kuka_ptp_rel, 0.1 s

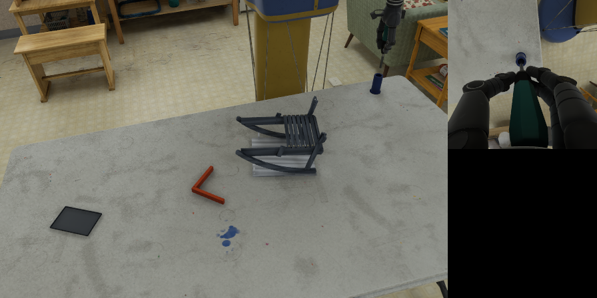R joints 108 -4 -105 112 -68 12 40, 508 237 228, -2 2 -100, -97 24 2, 18, tips 0 -23 176, 15 16 178, -15 19 177. Torso joints 724. Base. Camera 1865 -687 1038, -74 11 -66, 20 98 -7

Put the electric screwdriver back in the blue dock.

PTP_REL {A1 -0.50, A2 -0.03, A3 -0.42, A4 -0.36, A5 0.13, A6 0.08, A7 -0.89}
GRIP(2.6)
